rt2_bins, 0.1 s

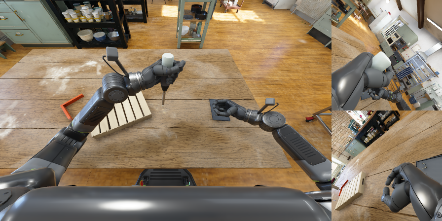R 394 -228 868, -6 97 -25, 98 0 -20, 0, tips 18 37 106, 19 57 108, 7 44 74, -10 41 63, -21 39 58. L 385 -64 1093, -27 -96 1, -96 27 -1, 0, tips 35 -63 103, 20 -36 71, 5 -34 71, -9 -30 66, -21 -29 65. Base. Head 0 53. Camera 103 -2 1322, 53 0 -85, 0 -100 0

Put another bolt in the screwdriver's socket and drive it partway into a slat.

0 131 122 124 115 131 123 255 128 128 128 128 128 128 128 128 128 128 128 129 128 128 129 132 146 125 127 134 130 255 128 128 128 128 128 128 128 128 128 128 128 128 128 128 128 128 128 128 128 128
